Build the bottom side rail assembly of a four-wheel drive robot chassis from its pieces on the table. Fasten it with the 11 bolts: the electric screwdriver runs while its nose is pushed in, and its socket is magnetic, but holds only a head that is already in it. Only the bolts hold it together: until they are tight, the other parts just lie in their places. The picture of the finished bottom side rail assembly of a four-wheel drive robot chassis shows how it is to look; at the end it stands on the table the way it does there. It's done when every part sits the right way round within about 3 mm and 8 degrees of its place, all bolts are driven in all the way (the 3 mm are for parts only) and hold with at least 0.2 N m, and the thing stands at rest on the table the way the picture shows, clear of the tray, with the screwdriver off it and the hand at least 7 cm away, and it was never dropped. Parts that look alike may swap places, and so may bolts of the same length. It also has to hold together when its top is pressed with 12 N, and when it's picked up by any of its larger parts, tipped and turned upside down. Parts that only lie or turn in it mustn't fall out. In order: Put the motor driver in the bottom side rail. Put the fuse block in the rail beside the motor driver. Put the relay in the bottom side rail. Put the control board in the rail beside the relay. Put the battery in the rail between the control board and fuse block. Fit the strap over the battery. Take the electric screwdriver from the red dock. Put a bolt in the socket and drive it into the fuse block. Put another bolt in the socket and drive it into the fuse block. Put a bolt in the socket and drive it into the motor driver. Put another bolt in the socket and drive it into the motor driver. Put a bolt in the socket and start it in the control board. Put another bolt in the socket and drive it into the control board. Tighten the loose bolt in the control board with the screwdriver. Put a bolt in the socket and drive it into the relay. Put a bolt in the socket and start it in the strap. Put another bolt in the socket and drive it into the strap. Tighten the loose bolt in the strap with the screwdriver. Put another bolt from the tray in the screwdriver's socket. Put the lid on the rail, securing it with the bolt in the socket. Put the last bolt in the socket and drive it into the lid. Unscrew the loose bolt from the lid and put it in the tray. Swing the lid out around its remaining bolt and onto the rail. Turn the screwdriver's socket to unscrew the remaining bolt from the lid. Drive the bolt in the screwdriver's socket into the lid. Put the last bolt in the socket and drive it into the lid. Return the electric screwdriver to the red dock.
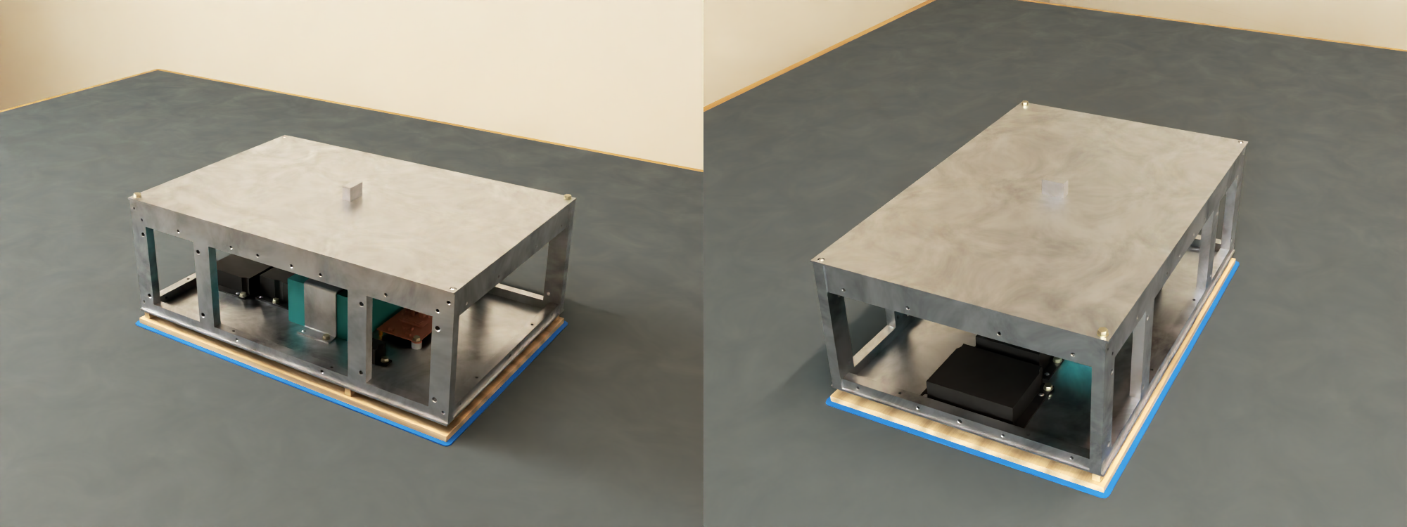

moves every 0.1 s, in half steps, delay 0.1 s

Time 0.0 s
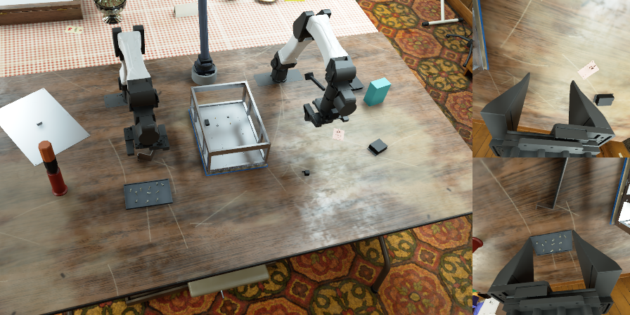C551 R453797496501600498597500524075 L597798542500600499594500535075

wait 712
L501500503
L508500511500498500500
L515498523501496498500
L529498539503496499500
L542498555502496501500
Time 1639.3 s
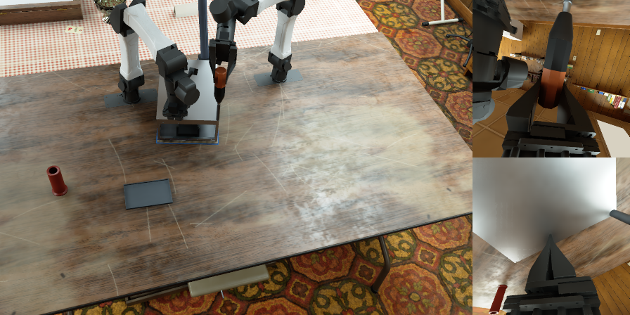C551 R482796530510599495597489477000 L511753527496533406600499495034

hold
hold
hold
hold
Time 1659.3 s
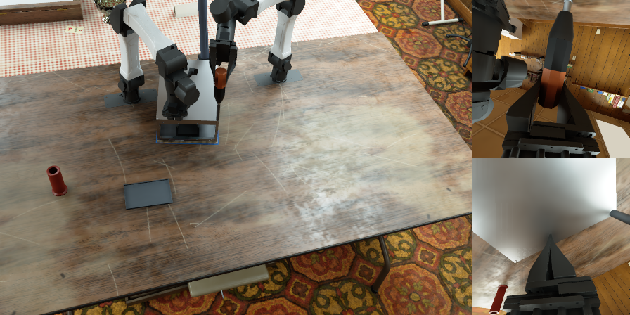C551 R482796530510599495597489477000 L511753527497532405600499496034

hold
hold
hold
hold
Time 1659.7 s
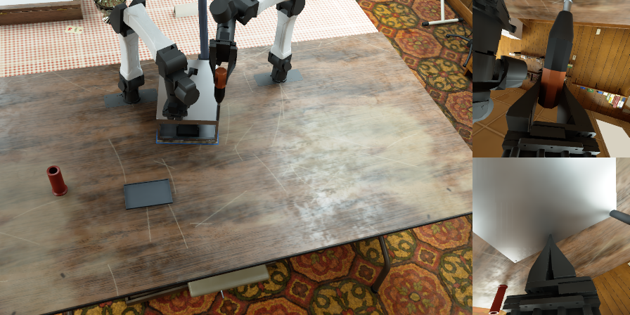C551 R482796530510599495597489477000 L511753527497532405600499496034

hold
hold
hold
hold
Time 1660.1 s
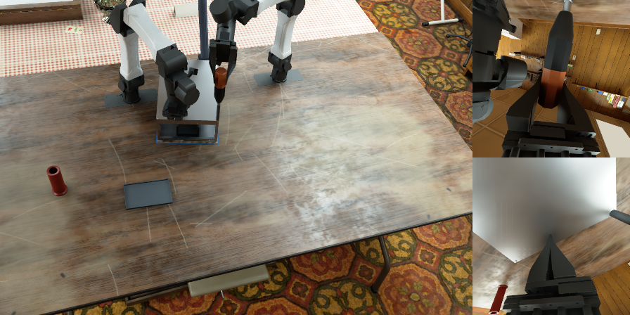C551 R482796530510599495597489477000 L511753527497532405600499496034

hold
hold
hold
hold
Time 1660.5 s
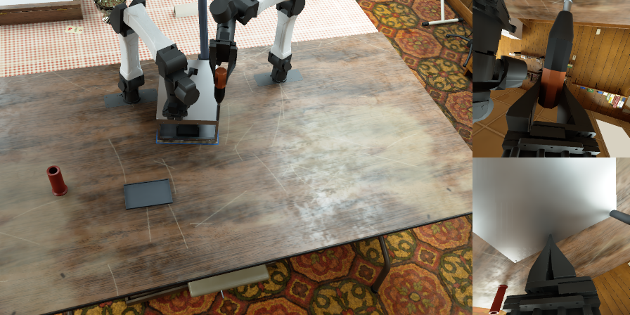C551 R482796530510599495597489477000 L511753527497532405600499496034

hold
hold
hold
hold
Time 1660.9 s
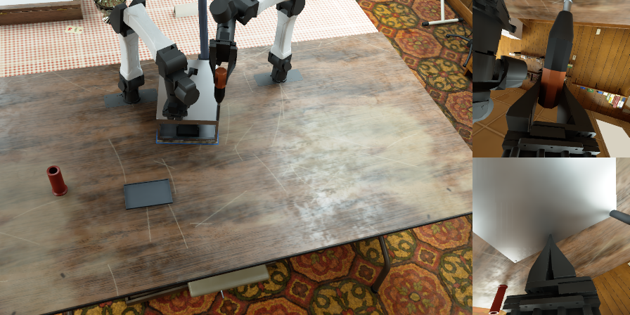C551 R482796530510599495597489477000 L511753527497532405600499496034

hold
hold
hold
hold
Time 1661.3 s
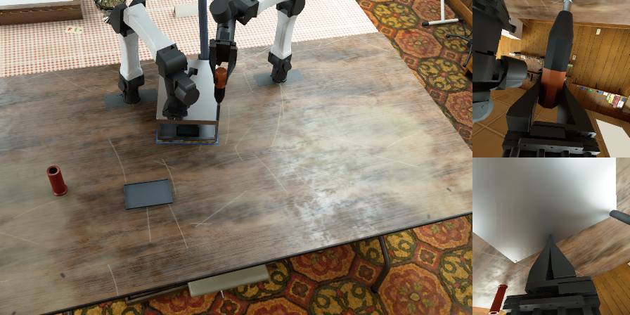C551 R482796530510599495597489477000 L511753527496532405600499496034

hold
hold
hold
hold
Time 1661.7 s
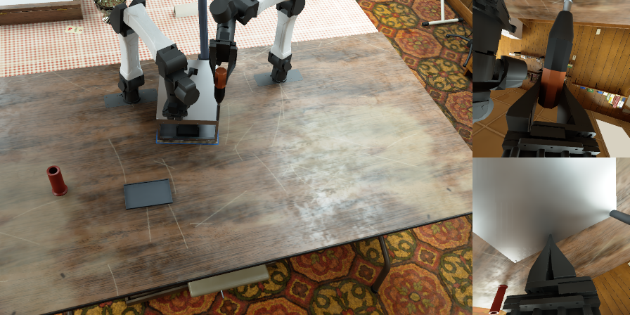C551 R482796530510599495597489477000 L511753527496532405600499496034

hold
hold
hold
hold
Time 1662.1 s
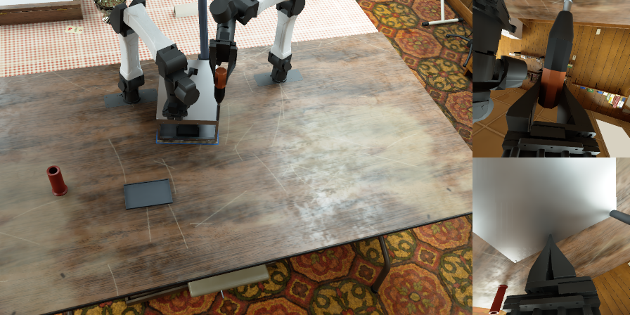C551 R482796530510599495597489477000 L511753527496532405600499496034

hold
hold
hold
hold
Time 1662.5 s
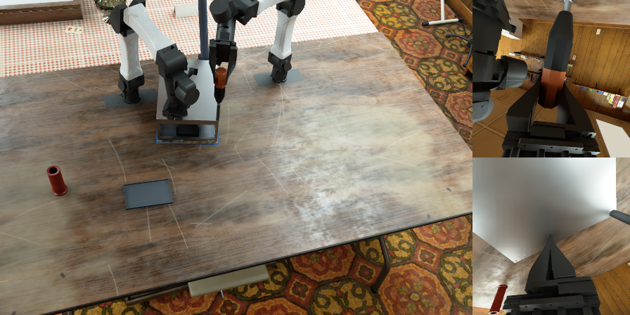C551 R482796530510599495597489477000 L511753527496532405600499496034

hold
hold
hold
hold
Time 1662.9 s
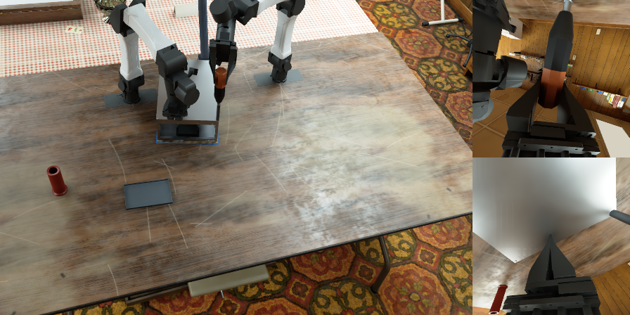C551 R482796530510599495597489477000 L511753527496532405600499496034

hold
hold
hold
hold
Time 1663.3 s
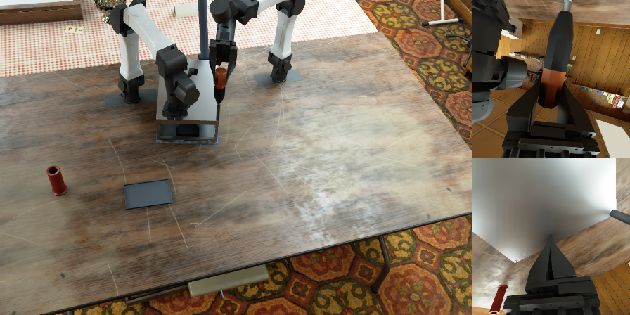C551 R482796530510599495597489477000 L511753527496532405600499496034

hold
hold
hold
hold
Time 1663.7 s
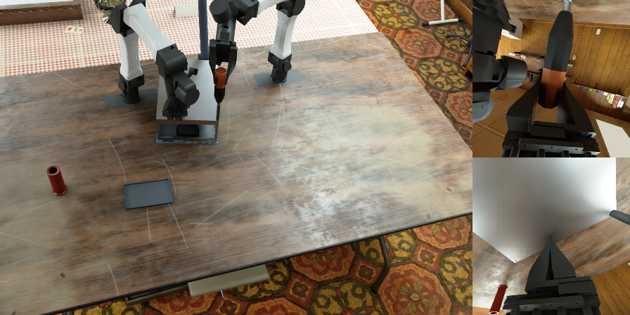C551 R482796530510599495597489477000 L511753527496532405600499496034

hold
hold
hold
hold
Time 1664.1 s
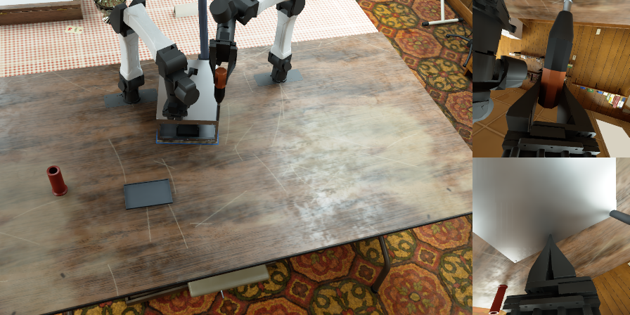C551 R482796530510599495597489477000 L511753527496532405600499496034

hold
hold
hold
hold
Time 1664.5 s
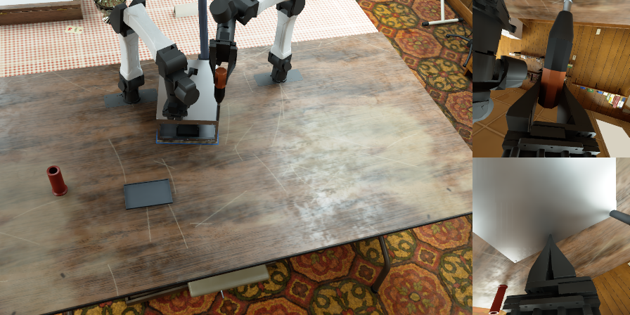C551 R482796530510599495597489477000 L511753527496532405600499496034

hold
hold
hold
hold
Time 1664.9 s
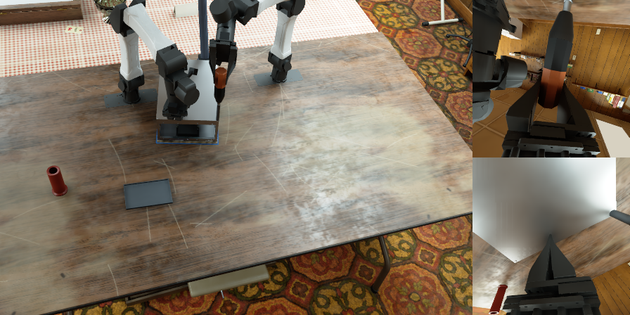C551 R482796530510599495597489477000 L511753527496532405600499496034

hold
hold
hold
hold
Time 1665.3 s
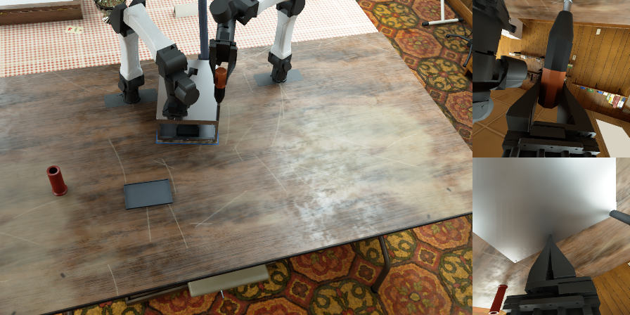C551 R482796530510599495597489477000 L511753527496532405600499496034

hold
hold
hold
hold
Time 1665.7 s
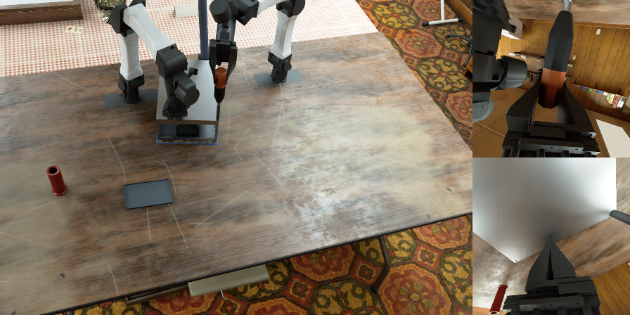C551 R482796530510599495597489477000 L511753527496532405600499496034

hold
hold
hold
hold
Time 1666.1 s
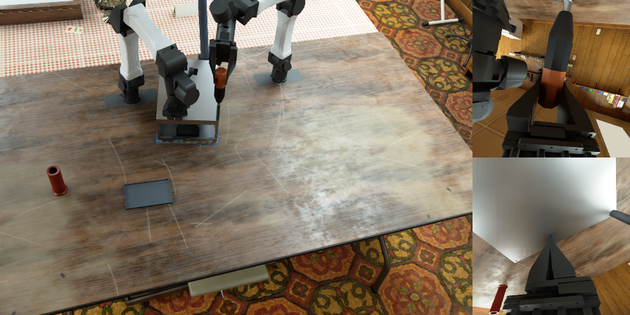C551 R482796530510599495597489477000 L511753527496532405600499496034

hold
hold
hold
hold
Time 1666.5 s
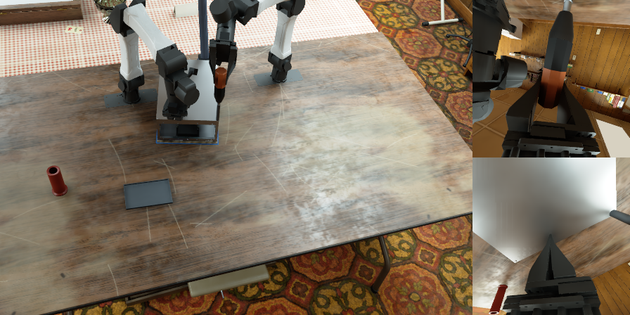C551 R482796530510599495597489477000 L511753527496532405600499496034

hold
hold
hold
hold
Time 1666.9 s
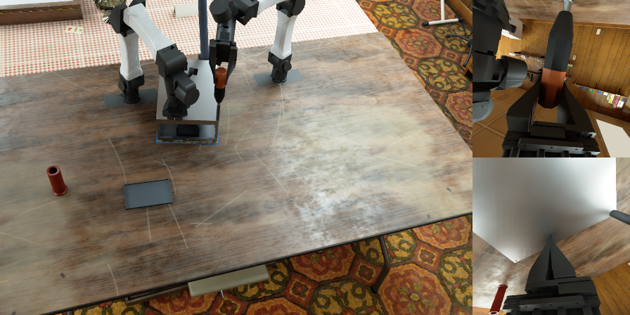C551 R482796530510599495597489477000 L511753527496532405600499496034

hold
hold
hold
hold
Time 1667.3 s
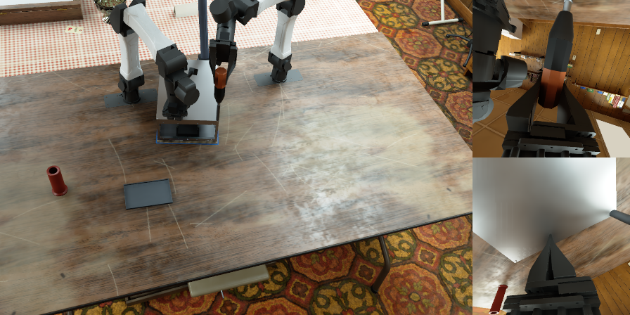C551 R482796530510599495597489477000 L511753527496532405600499496034

hold
hold
hold
hold
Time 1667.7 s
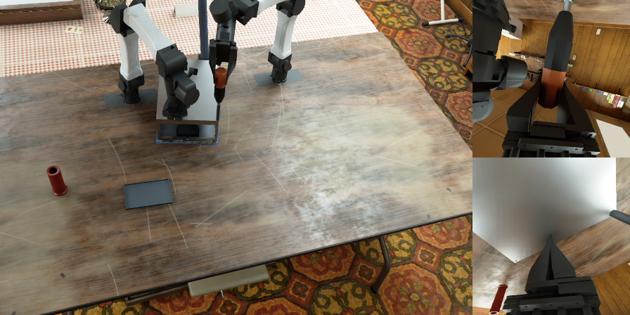C551 R482796530510599495597489477000 L511753527496532405600499496034

hold
hold
hold
hold
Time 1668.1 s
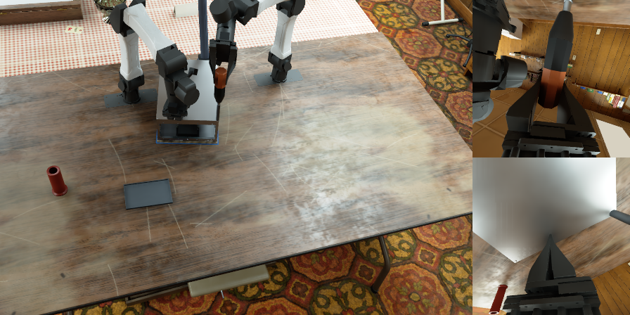C551 R482796530510599495597489477000 L511753527496532405600499496034

hold
hold
hold
hold
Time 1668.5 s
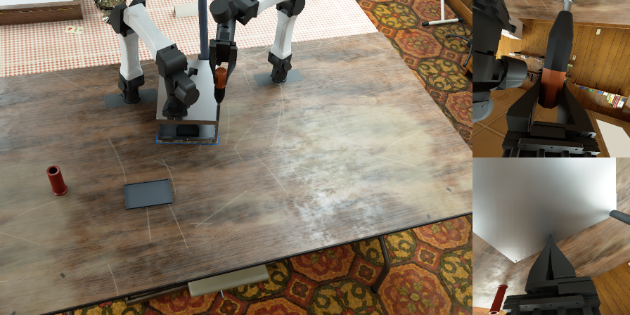C551 R482796530510599495597489477000 L511753527496532405600499496034

hold
hold
hold
hold
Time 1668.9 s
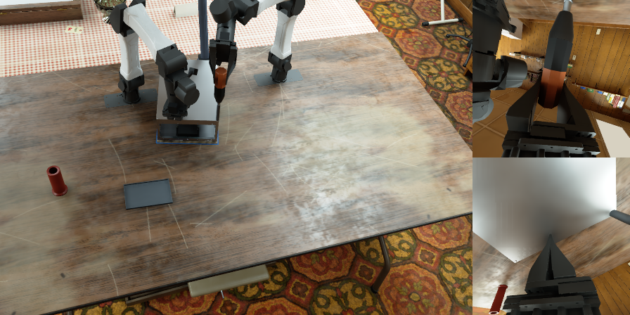C551 R482796530510599495597489477000 L511753527496532405600499496034

hold
hold
hold
hold
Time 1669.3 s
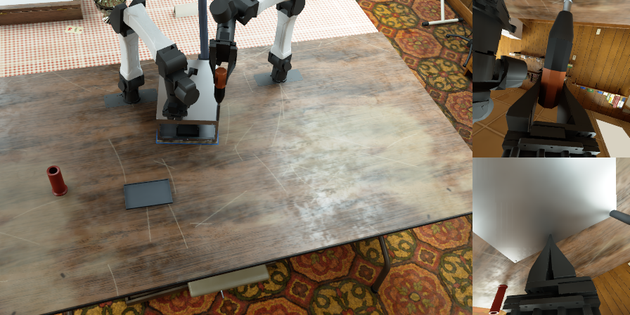C551 R482796530510599495597489477000 L511753527496532405600499496034

hold
hold
hold
hold
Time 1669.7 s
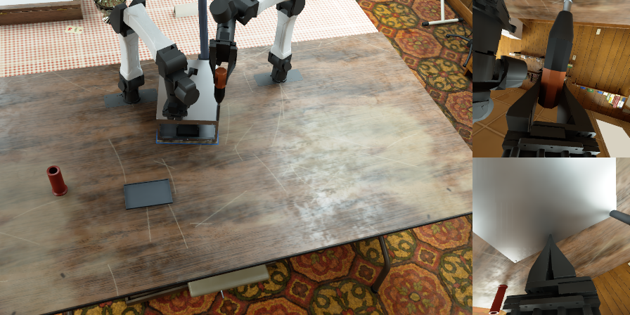C551 R482796530510599495597489477000 L511753527496532405600499496034

hold
hold
hold
hold
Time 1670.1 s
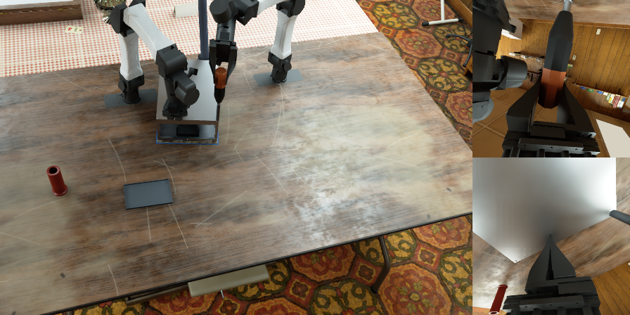C551 R482796530510599495597489477000 L511753527496532405600499496034

hold
hold
R480516490495498513500
R479518489495498515500
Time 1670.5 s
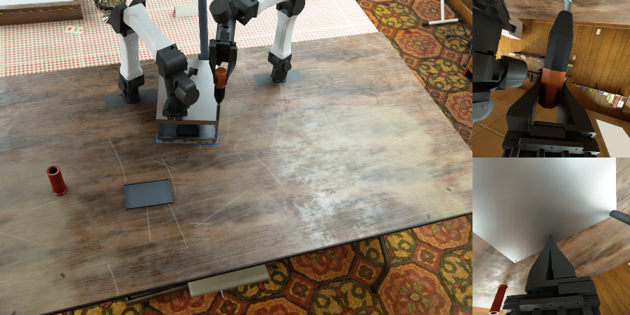C551 R482796530510599495597489477000 L511753527496532405600499496034

R479520489
R477522488492498516500
hold
R477522488494498517500
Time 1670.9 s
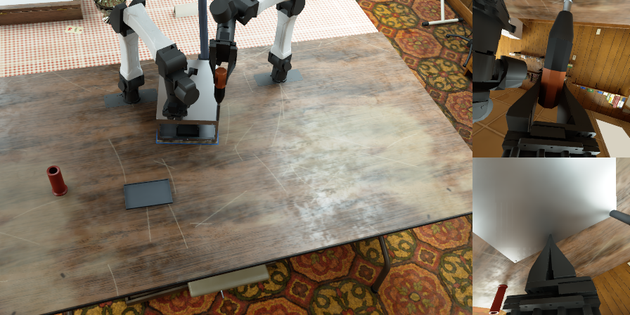C551 R482796530511599495597488477000 L511753527496532405600499496034

hold
hold
hold
hold
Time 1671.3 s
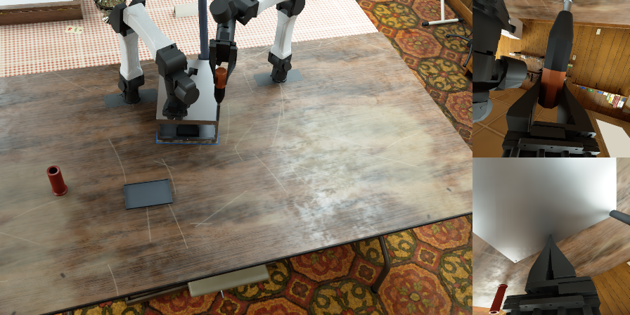C551 R482796530511599495597488477000 L511753527496532405600499496034

hold
hold
hold
hold
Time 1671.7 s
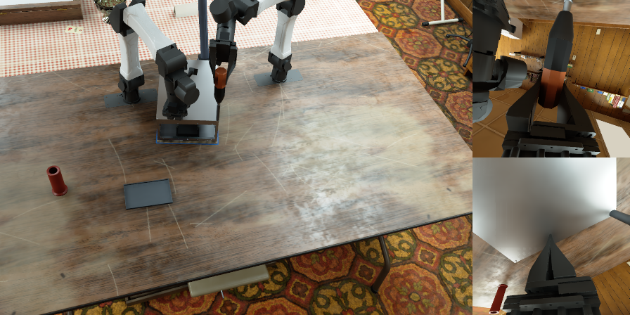C551 R482796530511599495597488477000 L511753527496532405600499496034

L483366467
L481364466452492547500
L480360465451492549500
L477358466450492551500
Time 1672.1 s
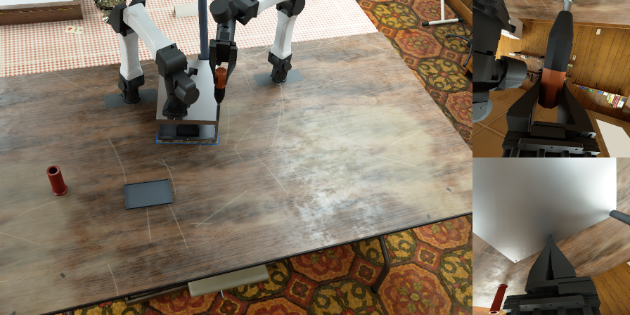C551 R482796530511599495597488477000 L511753527496532405600499496034

L474356467449494553500
L474352467448494554500
L471350468447496556500
L471346468446496558500
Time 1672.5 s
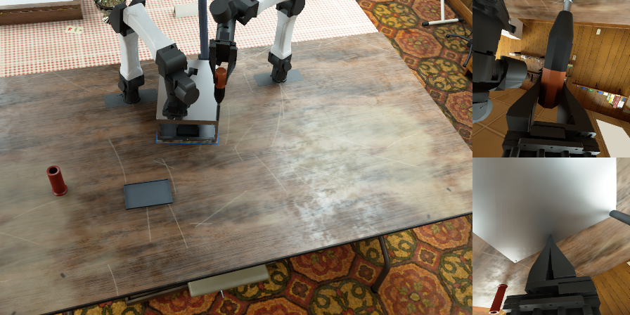C551 R482796530511599495597488477000 L511753527496532405600499496034

L470342467445494560500
L472340466
L472336466443494561500
L472332466442494562500
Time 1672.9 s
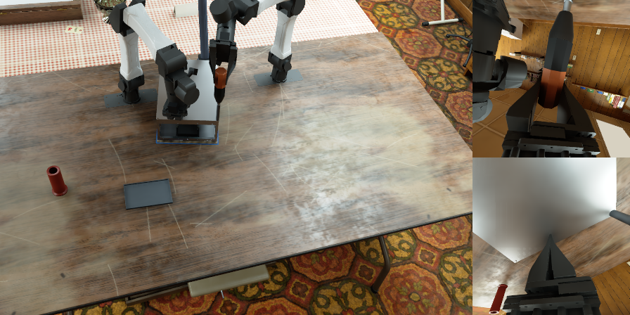C551 R482796530511599495597488477000 L511753527496532405600499496034

L473328464441492564500
L473326464
L475324465438492565500
L475320465
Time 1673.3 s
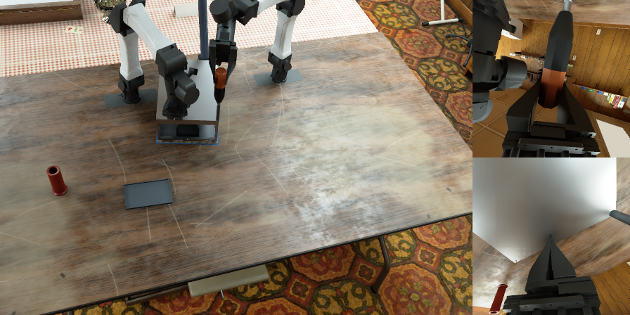C551 R482796530511599495597488477000 L511753527496532405600499496034

L474318462437492567500
hold
L472316461436492569500
hold
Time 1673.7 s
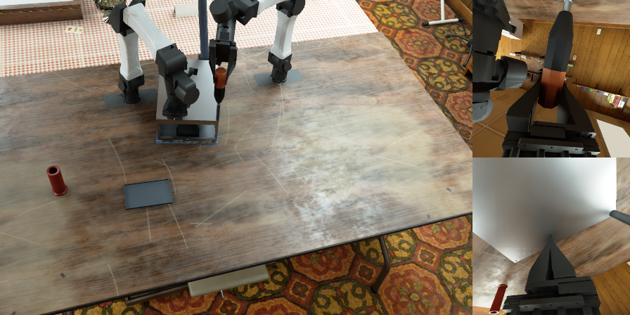C551 R482796530511599494597488477000 L511753527496532405600499495034

hold
hold
hold
hold
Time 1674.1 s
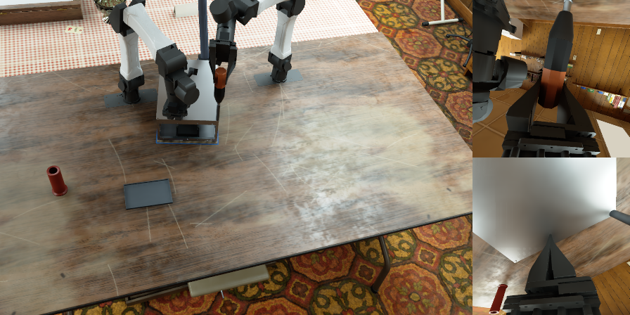C551 R482796530511599494597489477000 L511753527496532405600499495034

hold
hold
hold
hold
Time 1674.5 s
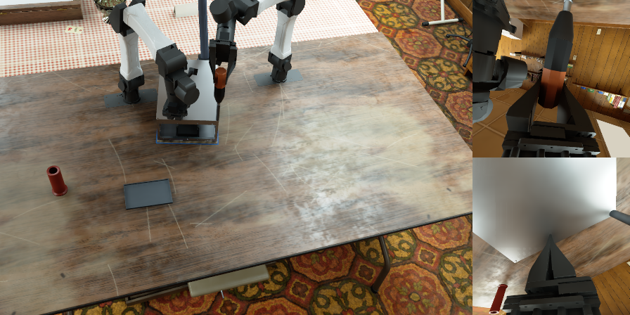C551 R482796530511599494597489477000 L511753527496532405600499495034

hold
hold
hold
hold
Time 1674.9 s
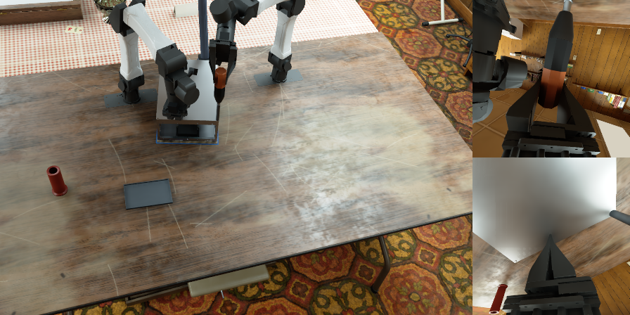C551 R482796530510599494597489477000 L511753527496532405600499495034

hold
hold
hold
hold
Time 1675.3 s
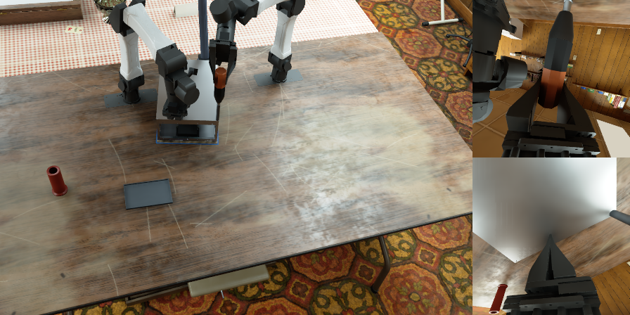C551 R482796530510599494597489477000 L511753527496532405600499495034

hold
hold
hold
hold
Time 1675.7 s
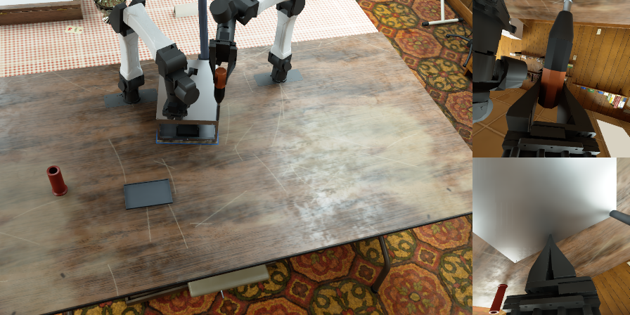C551 R482796530510599494597489477000 L511753527496532405600499495034

hold
hold
hold
hold
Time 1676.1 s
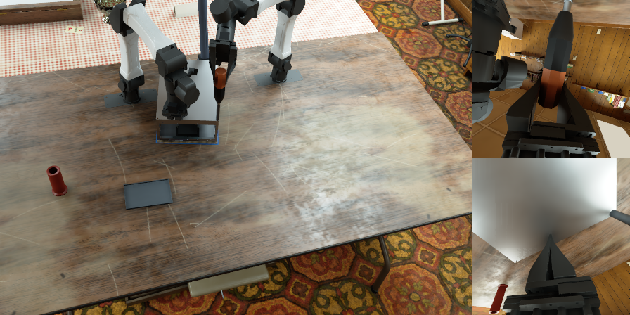C551 R482796530510599494597489477000 L511753527496532405600499495034

hold
hold
hold
hold
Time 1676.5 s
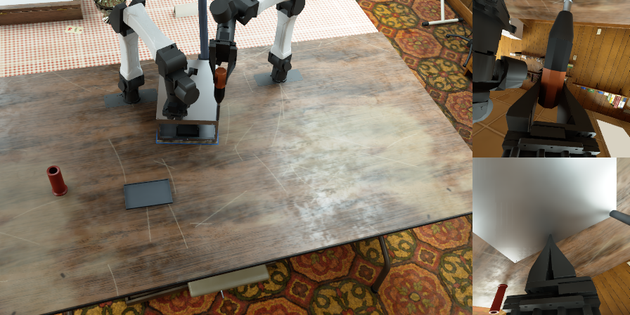C551 R482796530510599494597489477000 L511753527496532405600499495034

hold
hold
hold
hold
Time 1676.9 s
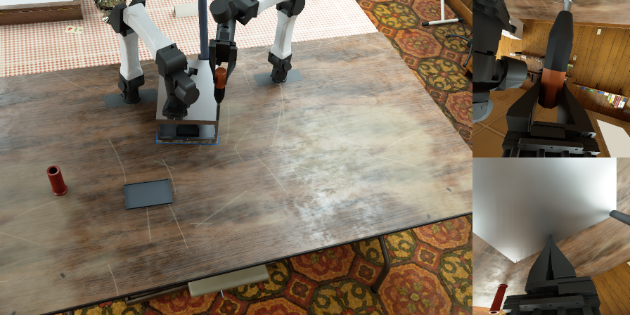C551 R482796530510599494597489477000 L511753527496532405600499495034

hold
hold
hold
hold
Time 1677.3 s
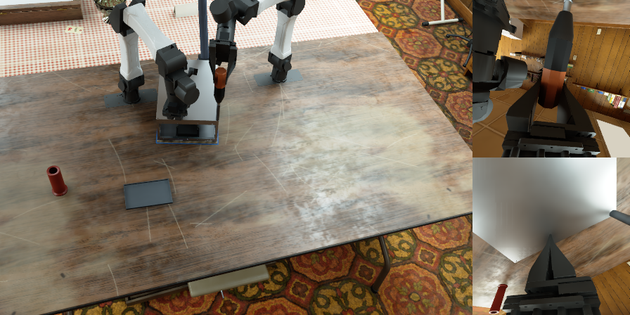C551 R482796530510599494597489477000 L511753527496532405600499495034

hold
hold
hold
hold
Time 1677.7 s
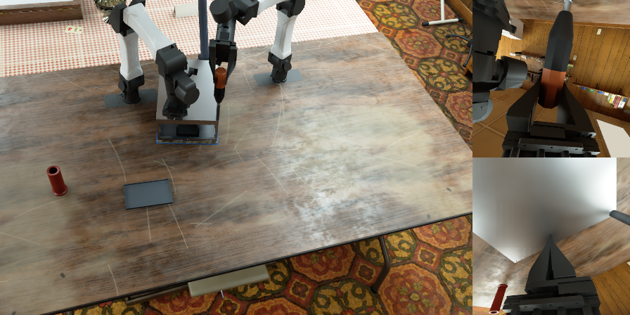C551 R482796530510599494597489477000 L511753527496532405600499495034

hold
hold
hold
hold
